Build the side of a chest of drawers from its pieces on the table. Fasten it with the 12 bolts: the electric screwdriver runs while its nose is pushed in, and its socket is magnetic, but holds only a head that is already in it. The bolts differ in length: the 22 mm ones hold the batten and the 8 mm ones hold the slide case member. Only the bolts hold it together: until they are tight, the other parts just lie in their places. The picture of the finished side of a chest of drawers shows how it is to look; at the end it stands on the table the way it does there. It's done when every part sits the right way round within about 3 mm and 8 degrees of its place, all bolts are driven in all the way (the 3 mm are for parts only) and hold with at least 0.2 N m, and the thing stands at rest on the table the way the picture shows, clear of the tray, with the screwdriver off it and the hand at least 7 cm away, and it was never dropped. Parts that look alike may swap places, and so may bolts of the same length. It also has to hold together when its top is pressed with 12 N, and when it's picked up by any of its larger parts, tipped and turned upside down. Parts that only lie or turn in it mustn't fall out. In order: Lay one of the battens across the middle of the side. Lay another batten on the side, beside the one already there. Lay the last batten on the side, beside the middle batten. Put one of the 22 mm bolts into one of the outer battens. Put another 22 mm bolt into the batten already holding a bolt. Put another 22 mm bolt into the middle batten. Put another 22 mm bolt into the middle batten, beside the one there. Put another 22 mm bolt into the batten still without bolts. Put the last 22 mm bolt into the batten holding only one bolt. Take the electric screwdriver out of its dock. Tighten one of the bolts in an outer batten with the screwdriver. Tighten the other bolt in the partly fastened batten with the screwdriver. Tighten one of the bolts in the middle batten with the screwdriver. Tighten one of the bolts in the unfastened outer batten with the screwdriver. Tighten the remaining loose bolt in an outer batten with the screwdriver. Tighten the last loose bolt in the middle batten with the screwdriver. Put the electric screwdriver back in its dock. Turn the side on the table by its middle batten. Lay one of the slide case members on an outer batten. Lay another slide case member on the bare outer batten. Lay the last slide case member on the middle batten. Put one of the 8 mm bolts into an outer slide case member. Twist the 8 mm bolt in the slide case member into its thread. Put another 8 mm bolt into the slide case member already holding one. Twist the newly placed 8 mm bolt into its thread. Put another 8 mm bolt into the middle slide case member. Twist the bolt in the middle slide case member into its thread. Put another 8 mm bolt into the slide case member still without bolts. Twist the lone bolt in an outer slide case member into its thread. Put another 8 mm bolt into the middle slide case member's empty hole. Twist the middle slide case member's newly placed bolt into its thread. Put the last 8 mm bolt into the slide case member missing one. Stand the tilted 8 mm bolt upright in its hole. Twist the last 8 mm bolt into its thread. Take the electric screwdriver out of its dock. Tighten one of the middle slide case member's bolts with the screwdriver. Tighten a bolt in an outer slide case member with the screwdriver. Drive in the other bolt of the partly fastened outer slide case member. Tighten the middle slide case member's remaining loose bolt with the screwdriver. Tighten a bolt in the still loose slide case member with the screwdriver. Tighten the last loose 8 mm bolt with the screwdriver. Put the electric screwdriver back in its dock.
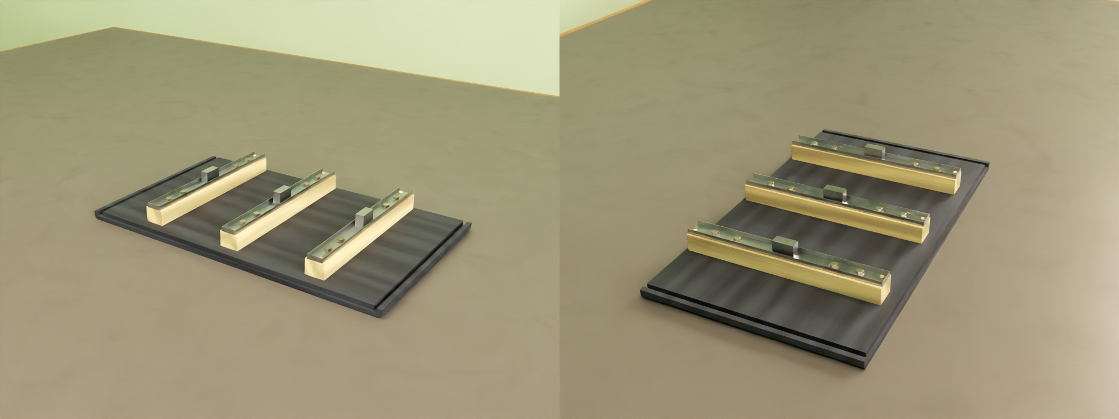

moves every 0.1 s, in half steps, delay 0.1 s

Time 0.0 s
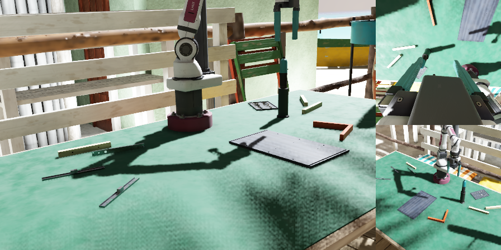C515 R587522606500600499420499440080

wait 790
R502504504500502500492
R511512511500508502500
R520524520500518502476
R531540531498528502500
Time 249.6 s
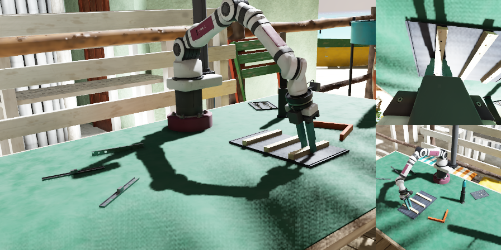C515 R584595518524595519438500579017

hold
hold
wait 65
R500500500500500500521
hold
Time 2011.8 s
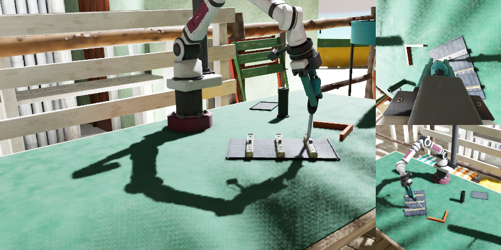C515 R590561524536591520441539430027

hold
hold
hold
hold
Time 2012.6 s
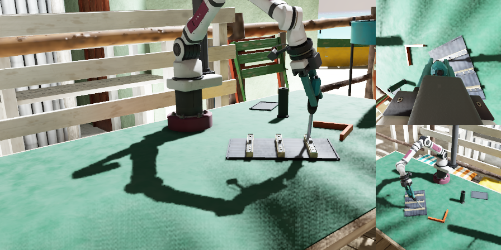C515 R590561524536591520441539430027

hold
hold
hold
hold
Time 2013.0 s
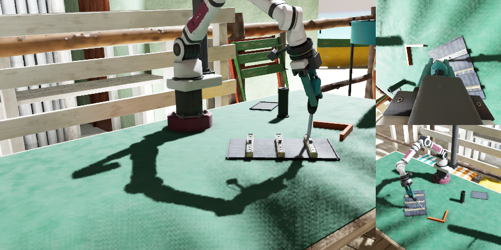C515 R590561524536591520441539430027

hold
hold
hold
hold
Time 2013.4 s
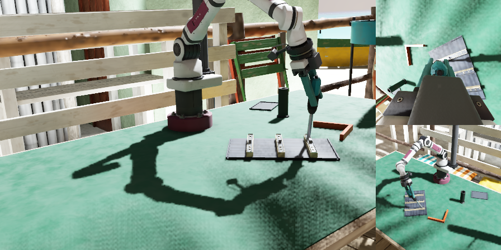C515 R590561524536591520441539430027

hold
hold
hold
hold
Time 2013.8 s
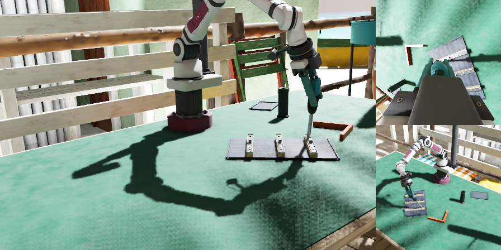C515 R590561524536591520441539430027

hold
hold
hold
hold
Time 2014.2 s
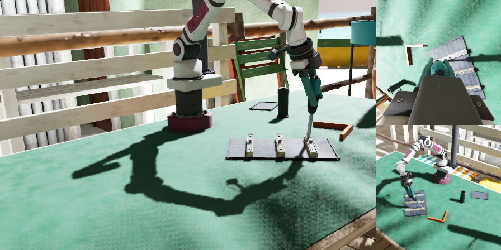C515 R590561524536591520441539430027

hold
hold
hold
hold
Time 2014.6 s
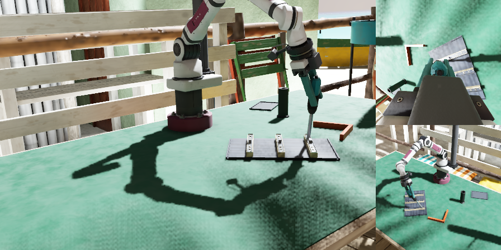C515 R590561524536591520441539430027

R500500498
R499486494
R504470500496496498500
R517458526494488499500
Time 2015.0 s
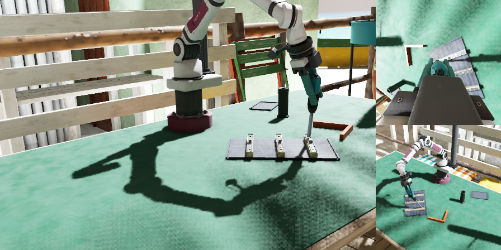C515 R590559523536591519441538429027

R530454557492478499500
R539454580492472497500
R540458592492468497500
R539460598490466497500
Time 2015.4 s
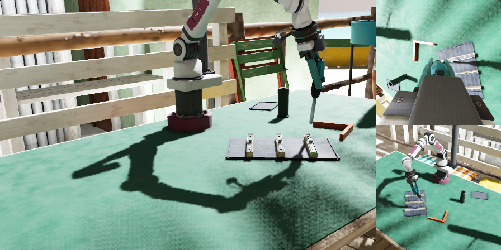C515 R595551534535592518452534419027

R535458601489466495500
R529458601491466495500
R525460602491464495500
R521462602491464493500
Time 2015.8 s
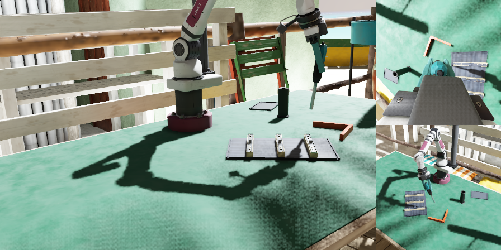C515 R603541557533593519477527406027

R515464605491464493500
R506466608489462493500
R500466611489460493500
R494470613491460493500
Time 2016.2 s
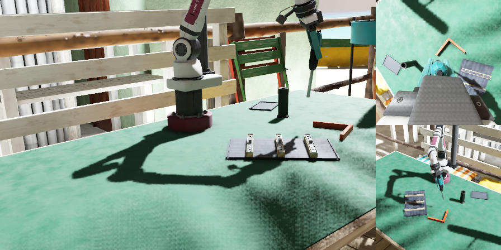C515 R606534580533593519504518402027

R488474614493460493500
R484478614493460493500
R478482615491458493500
R472484614491456493500
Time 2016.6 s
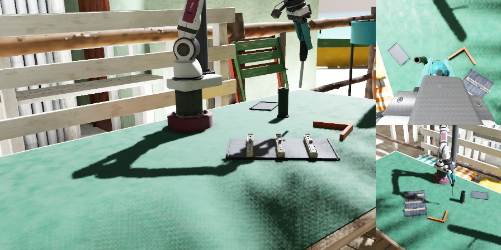C515 R604530601532592521530511405027

R466486610493456493500
R459490601493458495500
R457502585495462494500
R470530556498474496500
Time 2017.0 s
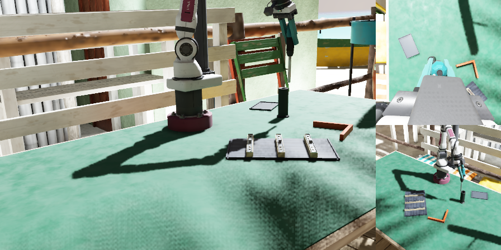C515 R595527626530592524561501420027

R483558530500486498500
R493582511
R498590502
R498578498
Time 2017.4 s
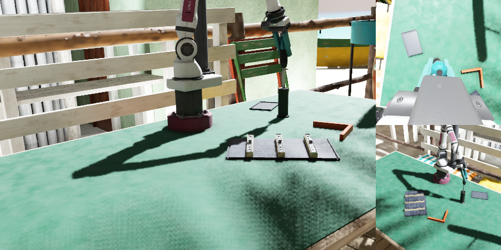C515 R592541632529592527568500427027

R498560500
R500544500
R500534500
R500532498
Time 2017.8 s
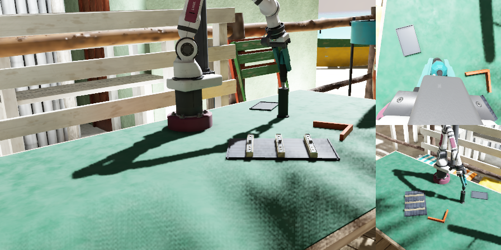C515 R592553632529592527568500427027

R498532498
R498530498
R500522498498500500500
R500512498
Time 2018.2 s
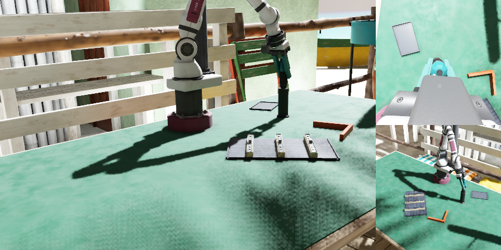C515 R592560632529592527568500427027

R500504500
hold
hold
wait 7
R500502498500500500523
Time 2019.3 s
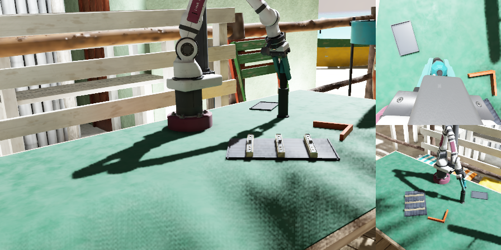C515 R592561632529592526568499427027

hold
hold
hold
hold
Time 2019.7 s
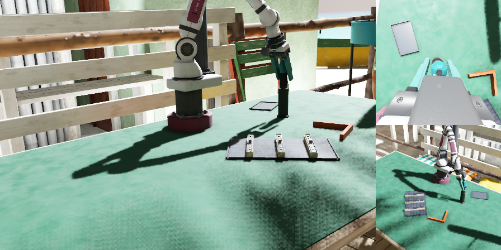C515 R592561632529592527568500427044

hold
R498498500
R496488498
R491476495
R489458489
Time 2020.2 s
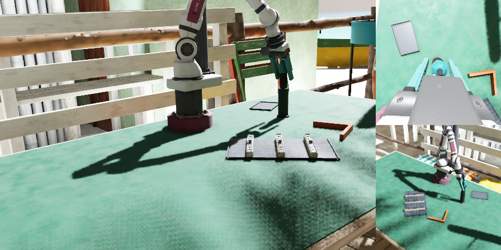C515 R592560631529592526568500427050

R482444486
R478430480
R474426479
R476432480
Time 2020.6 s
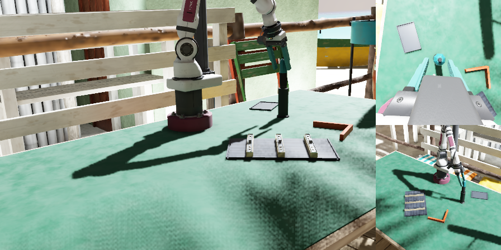C515 R588549628530592526568499427050

R482444484
R489458489
R493474493
R498488496
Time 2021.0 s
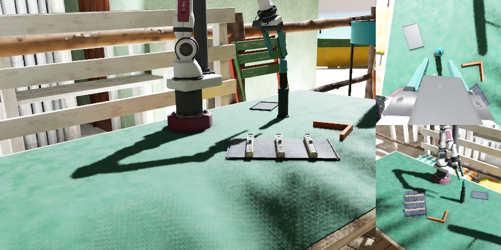C515 R584536625530592526568499426050

R500496500
hold
R500500500
hold
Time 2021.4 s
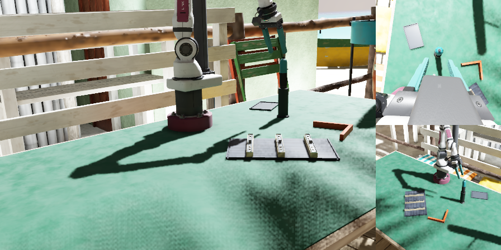C515 R584535624529592526568499427050

hold
hold
hold
hold
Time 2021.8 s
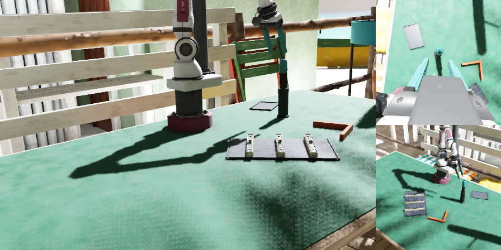C515 R584535624529592526568499427050

hold
hold
hold
hold
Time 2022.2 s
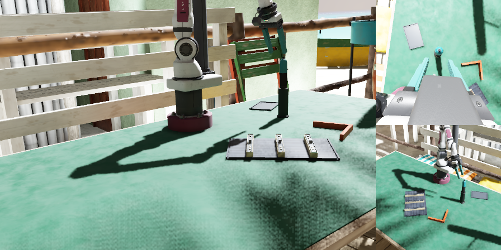C515 R584535624529592526568499427050

done
